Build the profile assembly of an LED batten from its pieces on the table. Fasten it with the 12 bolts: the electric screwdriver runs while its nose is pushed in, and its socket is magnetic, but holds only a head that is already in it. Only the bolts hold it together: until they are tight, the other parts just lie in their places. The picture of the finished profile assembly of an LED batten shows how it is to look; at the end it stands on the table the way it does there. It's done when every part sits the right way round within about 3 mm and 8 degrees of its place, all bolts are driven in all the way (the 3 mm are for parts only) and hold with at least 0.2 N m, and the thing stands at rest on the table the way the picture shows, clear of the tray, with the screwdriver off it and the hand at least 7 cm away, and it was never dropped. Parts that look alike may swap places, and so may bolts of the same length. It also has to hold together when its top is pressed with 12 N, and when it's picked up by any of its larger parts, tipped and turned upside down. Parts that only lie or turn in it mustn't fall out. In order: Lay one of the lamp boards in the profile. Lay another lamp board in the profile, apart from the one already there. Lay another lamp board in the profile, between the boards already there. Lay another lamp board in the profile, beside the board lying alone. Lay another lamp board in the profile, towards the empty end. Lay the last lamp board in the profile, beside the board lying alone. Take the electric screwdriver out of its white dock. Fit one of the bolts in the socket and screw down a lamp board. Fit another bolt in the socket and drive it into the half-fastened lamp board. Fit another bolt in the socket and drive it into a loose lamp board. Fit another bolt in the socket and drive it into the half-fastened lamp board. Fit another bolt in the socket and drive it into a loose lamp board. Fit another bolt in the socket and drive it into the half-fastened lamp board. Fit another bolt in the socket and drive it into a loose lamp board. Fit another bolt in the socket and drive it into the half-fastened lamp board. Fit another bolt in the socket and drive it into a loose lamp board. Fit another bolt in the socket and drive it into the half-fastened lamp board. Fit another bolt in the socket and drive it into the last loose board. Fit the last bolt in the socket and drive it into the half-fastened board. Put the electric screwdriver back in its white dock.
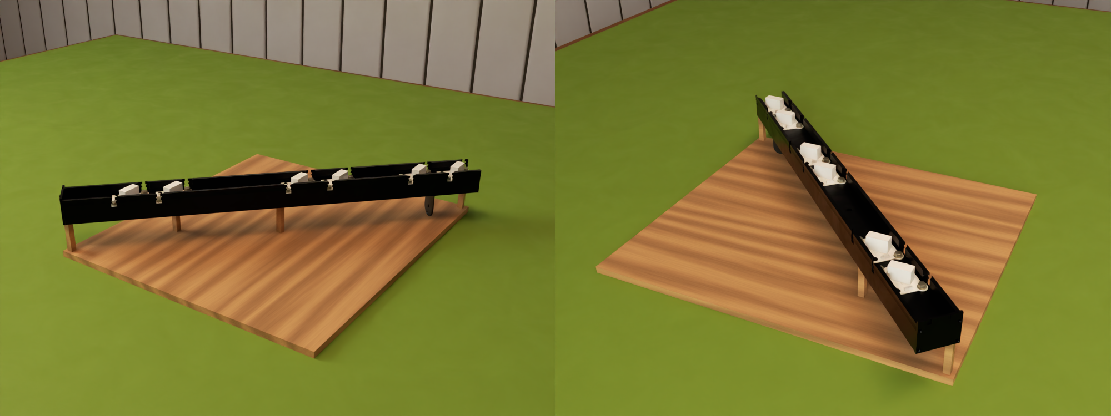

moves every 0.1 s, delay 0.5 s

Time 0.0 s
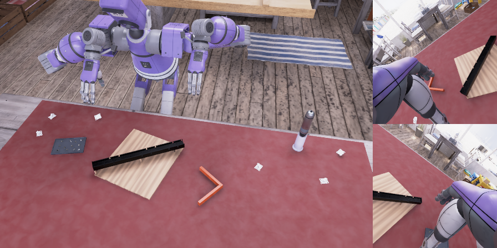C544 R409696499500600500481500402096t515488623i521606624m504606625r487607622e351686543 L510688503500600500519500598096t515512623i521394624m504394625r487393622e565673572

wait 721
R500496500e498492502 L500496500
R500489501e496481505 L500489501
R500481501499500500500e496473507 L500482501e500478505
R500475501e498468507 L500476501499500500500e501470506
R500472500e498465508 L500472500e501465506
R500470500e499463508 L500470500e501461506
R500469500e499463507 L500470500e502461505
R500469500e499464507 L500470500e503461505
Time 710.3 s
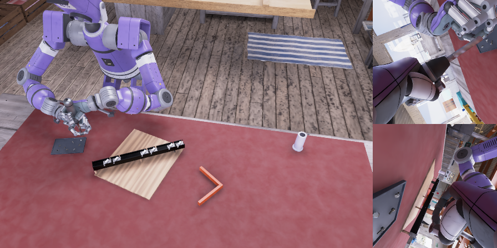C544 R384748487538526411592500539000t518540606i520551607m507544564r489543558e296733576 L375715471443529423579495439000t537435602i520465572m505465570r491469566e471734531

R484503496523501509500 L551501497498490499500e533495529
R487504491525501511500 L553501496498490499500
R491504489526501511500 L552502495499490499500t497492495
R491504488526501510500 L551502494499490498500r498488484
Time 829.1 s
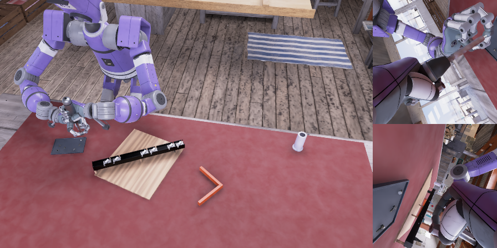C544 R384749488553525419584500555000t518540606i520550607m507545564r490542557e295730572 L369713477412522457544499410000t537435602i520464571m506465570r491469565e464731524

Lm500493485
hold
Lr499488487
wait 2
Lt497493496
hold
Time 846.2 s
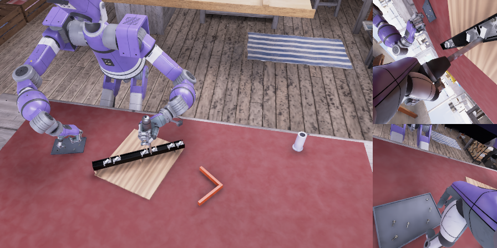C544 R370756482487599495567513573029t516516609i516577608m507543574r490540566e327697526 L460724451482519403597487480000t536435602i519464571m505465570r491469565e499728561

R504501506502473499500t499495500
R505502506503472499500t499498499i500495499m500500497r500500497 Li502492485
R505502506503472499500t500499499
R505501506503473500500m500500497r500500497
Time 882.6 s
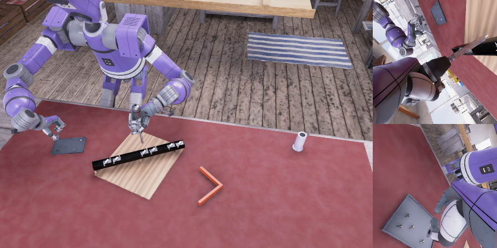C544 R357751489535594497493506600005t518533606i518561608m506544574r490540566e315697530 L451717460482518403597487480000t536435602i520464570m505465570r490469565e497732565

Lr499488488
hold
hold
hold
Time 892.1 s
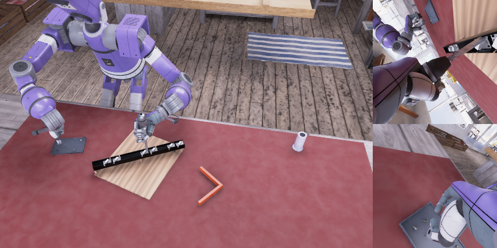C544 R353758488502600494452506588004t518533606i518561608m506544574r490540566e324690525 L455724455482518403597488480000t536435602i520464570m506465570r491469565e495734563

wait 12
Lm500493486
hold
hold
hold
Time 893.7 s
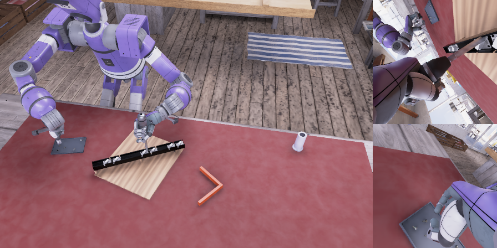C544 R353758488502600494452506588004t518533606i518561608m506544574r490540566e324690525 L455724455482518403597488480000t536435602i520464570m505465570r491469565e495734563

hold
hold
hold
hold
hold
hold
hold
Lm501493486
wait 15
Lm500493485
hold
hold
hold
hold
hold
hold
Lt497495497
hold
hold
hold
hold
L500501500
L499504499501501499500
L498507499500502499500
L499506499t498494497
hold
L500503499500500500500
L500504499m500492486
hold
Lm500492487
hold
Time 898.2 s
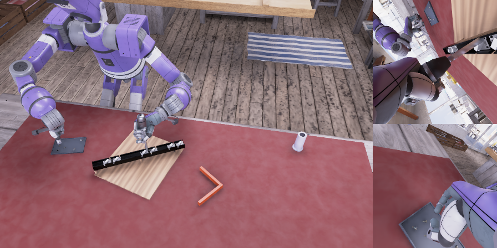C544 R353758489502600494452507588004t518533606i518561608m506544574r490540566e324690525 L454725455481518404597487478000t536435602i520464570m505465569r491468565e495734563

hold
Lm501492487
Lr499489487
hold
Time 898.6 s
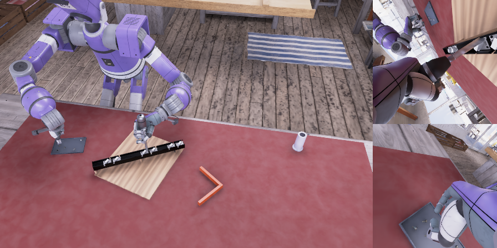C544 R353758489502600494452506588004t518533606i518561608m506544574r490540566e324690525 L454725455481519404597487478000t536435602i520464570m505465569r491468565e495733563

hold
Lt498494496
hold
Lm500492488e492508501
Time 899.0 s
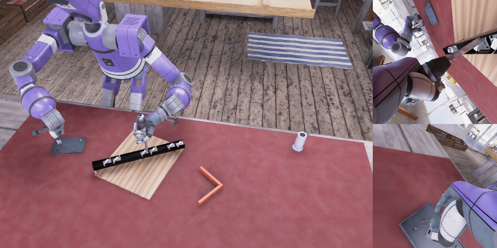C544 R353758489502600494452506588004t518533606i518561608m506544574r490540566e324690525 L454725455481519404597487478000t536435602i520464570m505465569r491468565e495733563

hold
R500502499 L500504500t498494496
R499504499501500500500
R499506500
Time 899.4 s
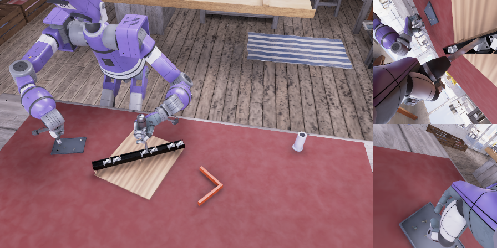C544 R353758489502600494452506588004t518533606i518561608m506544574r490540566e324690525 L454725455481519404597487478000t536435602i520464570m506465569r491469565e495733563

R499506500501500501500
R499505499
R499505499501500501500 L500504499
R498505499
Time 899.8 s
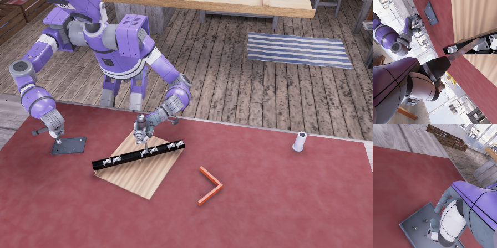C544 R353758488502600494452507588004t518533606i518561608m506544574r490540566e324691525 L454725455481519404597487478000t536435602i520464570m506465569r491469565e494735562

R499506499501499500500
R499506499
R499505499501500501500 Lm500492488
R499505499
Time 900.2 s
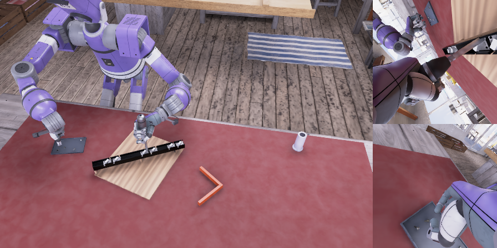C544 R353761488502600496452505588004t518533606i518561608m506544574r490540566e325692525 L454726455481519404597487478000t536435601i520464570m505465569r491469565e494735562

R499506499 L500504500t498494497
R499506500
R500506500501500500500
R500506499
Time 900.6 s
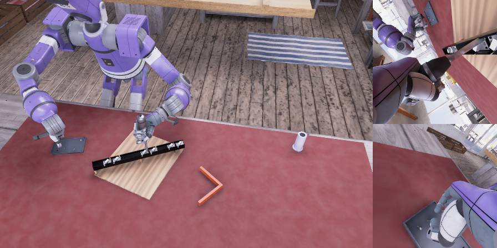C544 R352763488501600497451503587004t518533606i518561608m506544574r490540566e327694525 L454726454481519404597487478000t536435601i520464570m506465569r491469564e494735562

R500505499 Lr500488488
R501504500
R501503500 Lm500492489
R500502500
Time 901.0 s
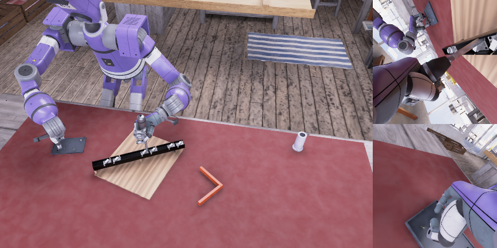C544 R352766488501600498451502587004t518533606i518561608m506544574r490540566e328695525 L454726455481519404597487478000t536435602i520464570m505465569r491469564e494735563

R500502500
R500502500
R500502500 Lr499489488
R500503500
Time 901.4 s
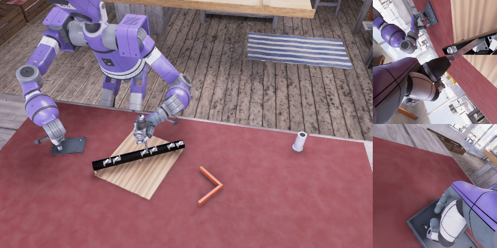C544 R352768488501600499451501587004t518533606i518561608m506544574r490540566e329696525 L454726455481519404597487478000t536435602i520464570m505465569r491468565e494735563

R500500500
Ri499501501
R500500499i499501501
hold
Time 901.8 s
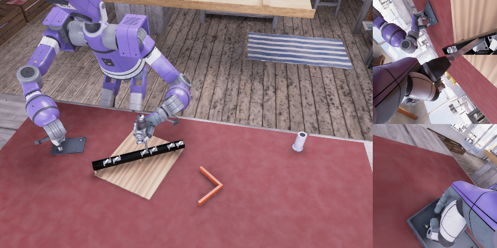C544 R352769488501600499451501587004t518533606i518561607m506544574r490540566e329697525 L454726455481519404597487478000t536435602i520464570m505465570r491468565e494735562

Lt497493496m501492488
hold
hold
Rt500504500i501496500 Lr499489487
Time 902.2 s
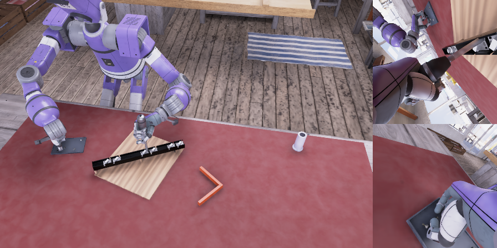C544 R352769488500600499451501587004t518533606i518561607m506544574r490540566e329697525 L454726455481519404597487478000t536435602i520464570m505465570r491468565e494735563

Rt500505500i501495500
Lm500492488
Ri500495500
Ri500495500
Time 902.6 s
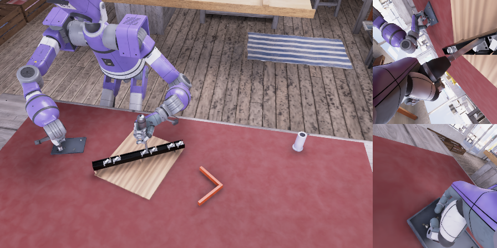C544 R352769488500600499451501587005t518533606i518561608m506544574r490540566e329697525 L454726455481519404597487478000t536435602i520464570m506465570r491468565e494735562

Rt500501500
Rt500502500i501497500
Rt500504500i500498500 Li502493485
Rt500504500
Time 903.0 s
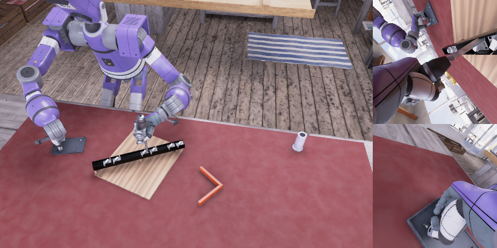C544 R352769488501600499451501587000t518537606i519557608m506544574r490540566e329697525 L454726455481519404597487478000t536435602i520464570m506465570r491468565e494735562

Rt500500499 Lr498489487
R500500500t500502498i501496498m500500498r500500499 Lt498493496
R500498500t500503497i501496497m500500497r500500497
R500495500i501496497m500500497
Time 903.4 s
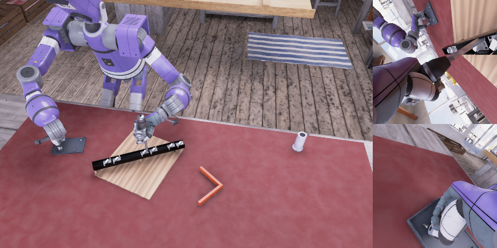C544 R352769488501600499451501587000t518538606i519553608m506544574r490540566e329697525 L454726455481519404597487478000t536435602i520464570m506465570r491468565e494735562

R500493500m500500497r500500497
R501491500m500500497r500500497 Lr499489487
R503487500m500500497 Lt498493495
R504484501m500500497r500500497
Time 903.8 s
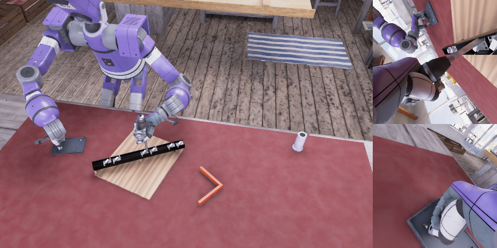C544 R352769488500600499451501587000t518539606i519552608m506544573r490541565e329697525 L454726455481519404597487478000t536435602i520464570m506465570r490469565e494735562

R503483501m500500497
R502486501m500500497r500501498e498488498 Lr500489487
R502493501m500501498
hold
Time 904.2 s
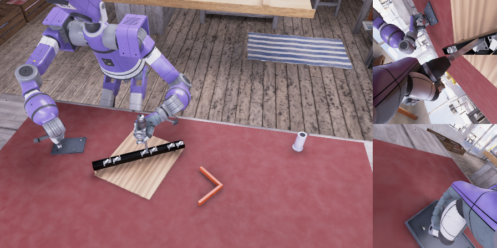C544 R352766488501600499451502587000t518539606i519552608m507544569r490541561e328695525 L454726455481519404597487478000t536435602i520464570m506465570r490469565e494735562

Rr499501499
hold
R500500500
hold
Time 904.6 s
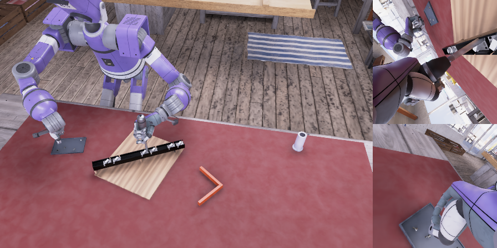C544 R353759489501600498451502587000t518539606i519552608m507544566r490541558e327691525 L454726455481519404597487478000t536434601i520464570m506465570r491469565e494735562

Lt498494497
hold
hold
Lm500492488
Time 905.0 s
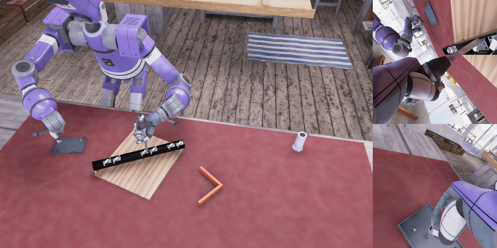C544 R353758489501600499451501587000t518539606i519552608m507545564r489542557e327691525 L454726455481519404597487478000t536434601i520464570m506465570r491469565e494735562

Rt501504499
hold
R501498499500502500500 L501502500
R502495500501506499500 L501499501r499489488
R504490500502513496500i501495497 L504499499501500503500t497493496
R506484500503521494500 L509501495505500507500
R507482499503525492500 L512502492507500510500
R508483499502527491500t500503498 L512503491508500511500
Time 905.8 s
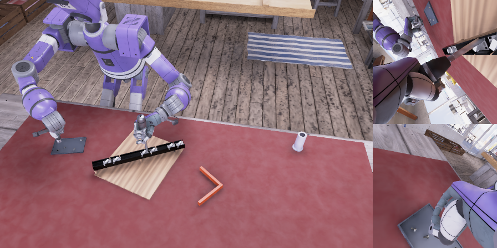C544 R353758489501600499451502587000t518539606i519552608m507545564r489542557e327691525 L454726455481519404597487478000t536435602i520464570m505465570r491469565e494735562

R510485500501528491500e482498506 L512504491509500511500
R513488500500528490500 L513505491509500511500
R517493500499528490500 L513506492509500511500
R519498500499528490500 L512507491509500511500
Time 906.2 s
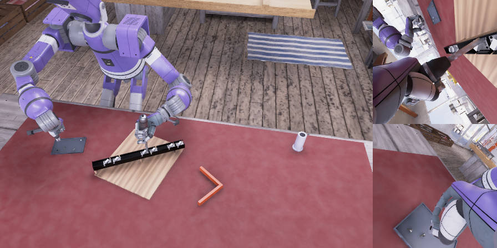C544 R355753489506600501470501595000t518539606i520552608m507545564r489542557e325690525 L456726454480522404597493478000t536435602i520464570m505465570r491469565e494735561

R520500500497527488500e473510516 L509505493507500508500
R520502501494524486500 L505500496504500503500
R519504502490521483500 L501492500500500498500
R517505503487519481500 L498482502496500493500
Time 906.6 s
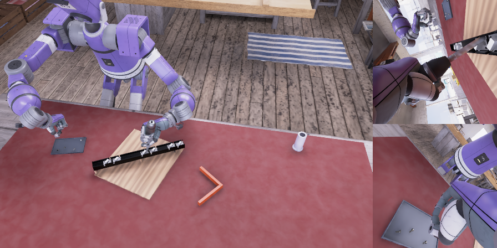C544 R360747488519598497511501599000t518539606i520552608m507545564r489542557e318690528 L462728450476529408597514479000t536435602i520464570m505465570r491468565e492734557

R515505504484517480500 L497475503495501492500r499489487
R513505503482514479500e473524536 L498472502497502495500
R512505503480512480500 L492470503498503496500
R512506504479510480500 L479468507497505495500t498493495
